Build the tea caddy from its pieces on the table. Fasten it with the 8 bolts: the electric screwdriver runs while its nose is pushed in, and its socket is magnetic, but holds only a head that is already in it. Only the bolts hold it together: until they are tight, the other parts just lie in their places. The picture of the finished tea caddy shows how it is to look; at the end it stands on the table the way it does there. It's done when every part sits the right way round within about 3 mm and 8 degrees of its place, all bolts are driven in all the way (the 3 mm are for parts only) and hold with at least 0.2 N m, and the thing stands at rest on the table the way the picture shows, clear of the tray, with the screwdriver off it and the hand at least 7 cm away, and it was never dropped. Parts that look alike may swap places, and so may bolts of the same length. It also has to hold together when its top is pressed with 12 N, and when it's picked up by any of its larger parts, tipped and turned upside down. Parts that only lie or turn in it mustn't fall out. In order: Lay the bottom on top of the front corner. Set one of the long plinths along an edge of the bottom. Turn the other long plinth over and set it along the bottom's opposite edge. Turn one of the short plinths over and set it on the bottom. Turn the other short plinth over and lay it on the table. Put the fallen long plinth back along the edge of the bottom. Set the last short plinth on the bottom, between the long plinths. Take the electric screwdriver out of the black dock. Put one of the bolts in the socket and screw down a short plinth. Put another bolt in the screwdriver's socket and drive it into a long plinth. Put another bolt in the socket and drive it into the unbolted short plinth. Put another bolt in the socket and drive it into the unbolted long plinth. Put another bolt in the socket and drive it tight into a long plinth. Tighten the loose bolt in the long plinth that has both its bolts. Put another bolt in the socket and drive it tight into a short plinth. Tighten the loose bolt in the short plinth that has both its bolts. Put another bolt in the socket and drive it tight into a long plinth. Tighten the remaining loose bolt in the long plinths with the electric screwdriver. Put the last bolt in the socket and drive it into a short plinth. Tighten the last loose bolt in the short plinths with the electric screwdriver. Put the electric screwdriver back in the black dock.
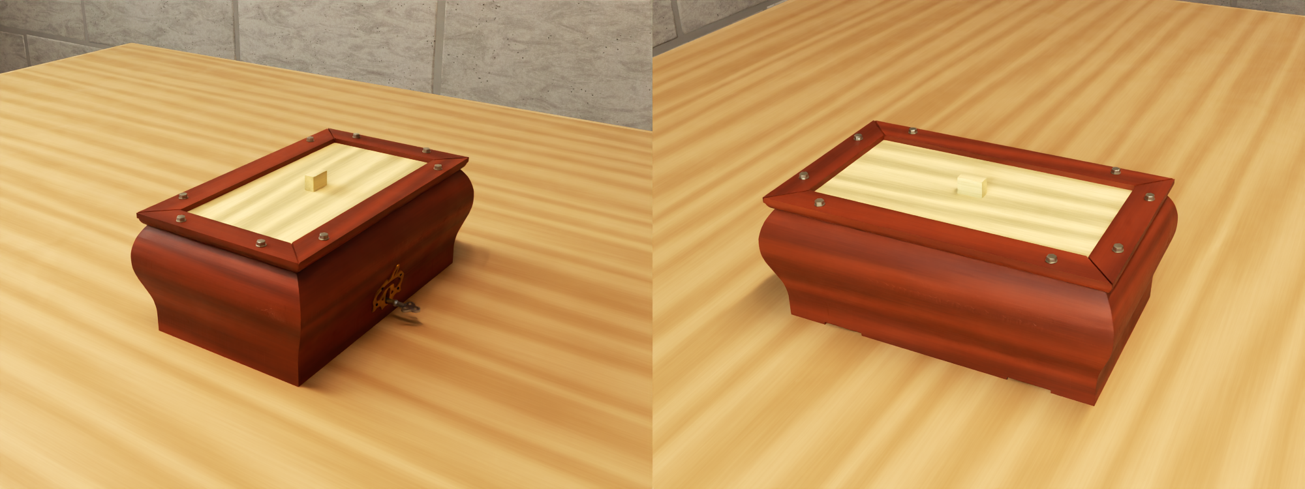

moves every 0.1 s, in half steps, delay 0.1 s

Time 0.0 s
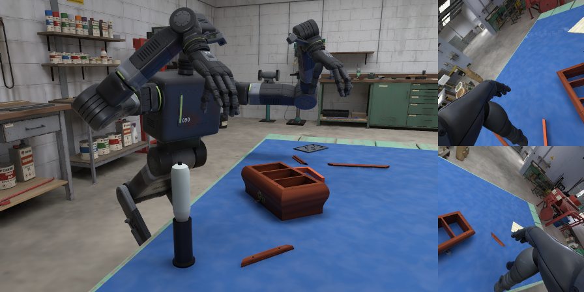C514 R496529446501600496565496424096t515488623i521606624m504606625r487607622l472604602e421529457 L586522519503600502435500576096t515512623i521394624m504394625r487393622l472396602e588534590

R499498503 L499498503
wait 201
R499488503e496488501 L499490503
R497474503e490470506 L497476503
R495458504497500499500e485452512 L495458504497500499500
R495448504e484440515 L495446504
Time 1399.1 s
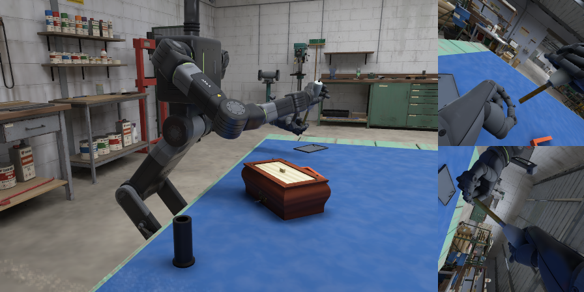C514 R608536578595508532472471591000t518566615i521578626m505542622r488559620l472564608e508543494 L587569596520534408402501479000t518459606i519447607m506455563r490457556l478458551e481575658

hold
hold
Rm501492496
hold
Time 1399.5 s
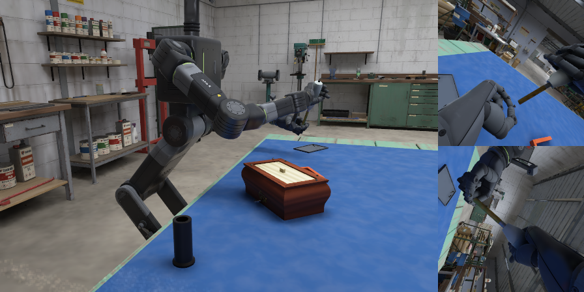C514 R608536578595508532472471591000t518566615i521578626m504542622r488559620l472564608e508543494 L587568596520534408402501479000t518459606i519447607m506455563r490457556l478458551e481575658

Rm501493496
Rm501494497
hold
Li504516486
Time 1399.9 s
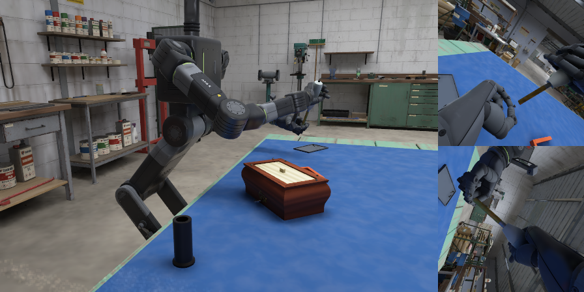C514 R608536578595508532472471591000t518566615i521578626m504542622r488559620l472564608e508543494 L587568596520534408402501479000t518459606i519447607m506455563r490457556l478458551e481575658

Rm502492495
hold
Lt501485491
Rm501494497
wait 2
Rm501494498
hold
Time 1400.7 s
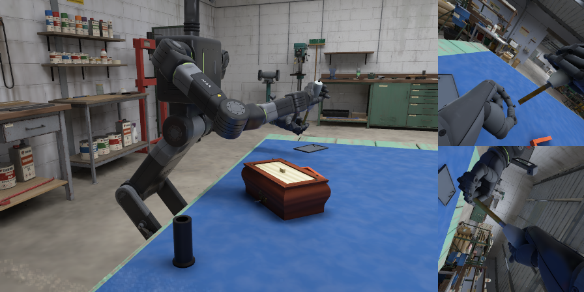C514 R608536578595508532472471591000t518566615i521578626m504542622r488559620l472564608e508543494 L587568596520534408402501479000t518459606i519447607m506455563r490457556l478458551e481575658

Rm501494497
Rm502492495
Rm502491494
Rm501492495
Rt501519487m501493496
Rm501494498
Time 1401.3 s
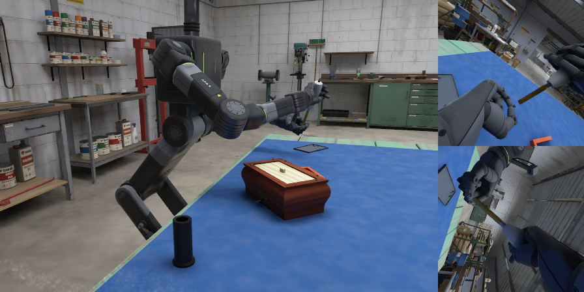C514 R608536578595508532472471591000t518566615i521578626m505542621r488559620l472564608e508543494 L587568596520534408402501479000t518459606i519447607m506455563r490457556l478458551e481575658

Rm500495498
hold
hold
hold
hold
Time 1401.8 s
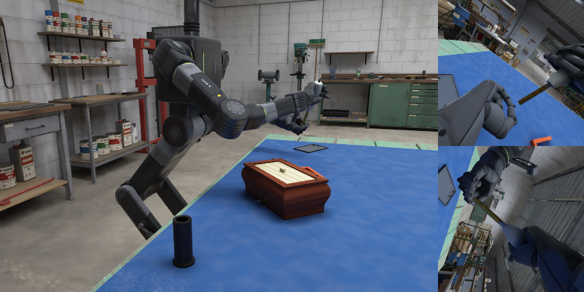C514 R608536578595508532472471591000t519567615i521578626m506543622r488559620l472566608e508543494 L587568596520534408402501479000t518459606i519447607m506455563r490457556l478458551e481575658

Rl501500500
hold
hold
hold
Rl500501500
Rt499518488
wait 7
L499494498
L501488497
L503484497
Rm500493496 L502486495
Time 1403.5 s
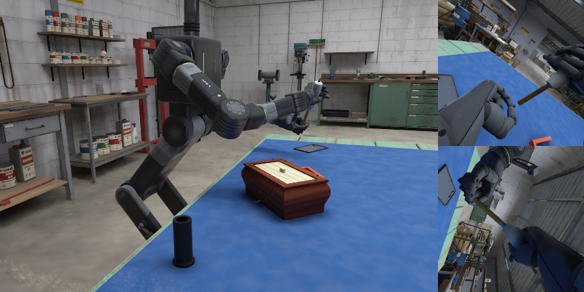C514 R608536578595508532472471591000t519566615i521578626m505543622r488559620l472566609e508543494 L587567596520534408402501479000t518459606i519447607m506455563r490457556l478458551e482575657

L500490496
Rm500492496
Rm501491495 L499496498
L499496498
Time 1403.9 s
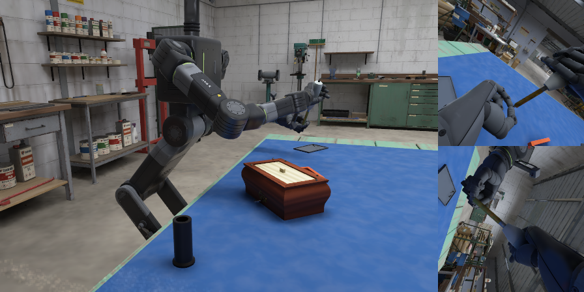C514 R608536578595508532472471591000t517566615i521578626m505542622r488559620l472566609e508543494 L588566596520534408402501479000t518459606i519447607m506455563r490457556l478458551e482576656

Rm501493496 L499496496
L500498496
hold
Rl499500500 L500498496
Rm501493496
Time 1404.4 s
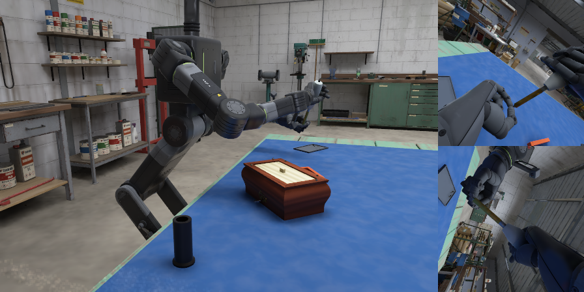C514 R608536578595508532472471591000t517566615i521578626m504542621r488559620l472566609e508543494 L588566595520534408402501479000t518459606i519447607m506455563r490457556l478458551e483576655

hold
Rt502519487m501494497 L498498501
L496496501
hold
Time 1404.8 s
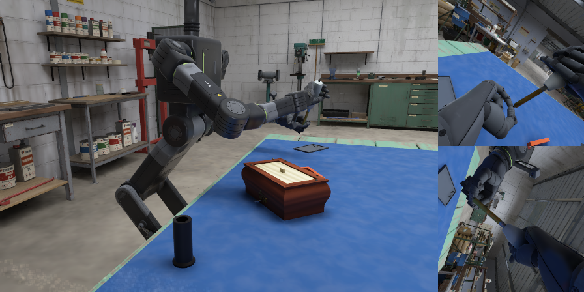C514 R608536578595508532472471591000t517567615i521578626m504542621r488559620l471566609e508543494 L588566595520534408402501479000t518459606i519447607m506455563r490457556l478458551e482576656

Rm501493497 L499496503
hold
L502498499
Li504517485
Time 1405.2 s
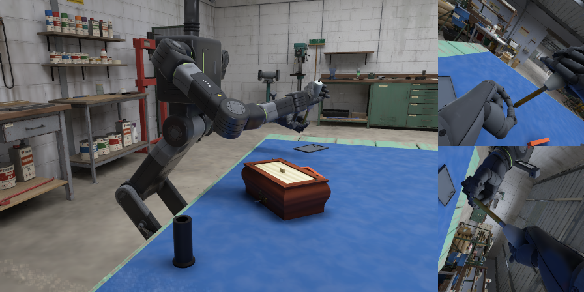C514 R608536578595508532472471591000t517567615i521578626m504543622r488559620l471566609e508543494 L588566595520534408402501479000t518459606i519447607m506455563r490457556l478458551e483576656

Rm501493496l501499500 L501498497
L501498497
L500500496
L497498497
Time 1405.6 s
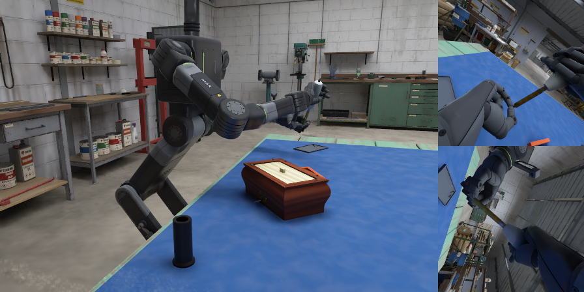C514 R608536578595508531472471591000t517567615i521578626m505542622r488559620l472565609e508543494 L588566595520534408402501479000t518459606i519447607m506455563r490457556l478458551e483576655

L494498496
L492498497
hold
hold
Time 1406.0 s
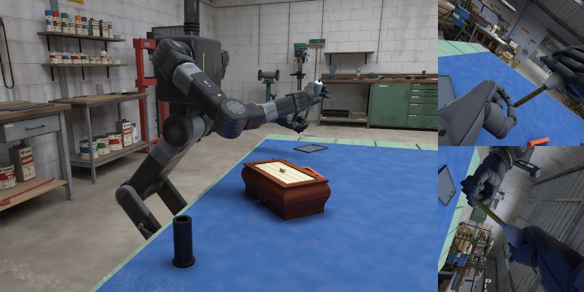C514 R607536578594508532472471591000t518567615i521578626m505542622r488559620l472565609e508543493 L587566595520534408402501479000t518459606i519447607m506455563r490457556l478458551e482576655

hold
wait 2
Le510496532
hold
hold
